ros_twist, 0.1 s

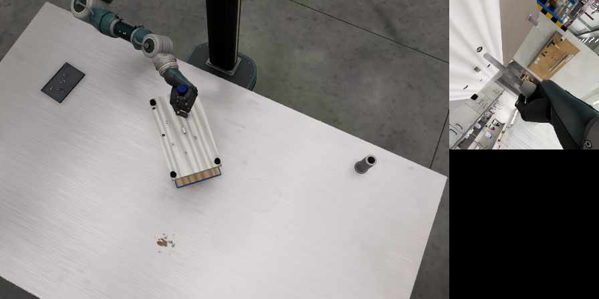R 562 176 296, 96 26 -9, -28 95 -13, 0, tips 35 64 102, 20 38 68, 6 37 68, -9 32 63, -22 31 60. Base. Camera 885 477 1310, -28 -13 -95, -44 90 1

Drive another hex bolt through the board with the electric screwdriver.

twist: {linear: {x: 0.004, y: 0.002, z: 0.056}, angular: {x: 0.00, y: 0.00, z: 0.00}}
gripper: {position: 0.000}
thumb: {thumb_x: 0.000, thumb_y: 0.000, thumb_z: 0.000}
index: {index_x: 0.000, index_y: 0.000, index_z: 0.000}
middle: {middle_x: 0.000, middle_y: 0.000, middle_z: 0.000}
ring: {ring_x: 0.000, ring_y: 0.000, ring_z: 0.000}
little: {little_x: 0.000, little_y: 0.000, little_z: 0.000}
cmd_vel: {linear: {x: 0.000, y: 0.000}, angular: {z: 0.00}}
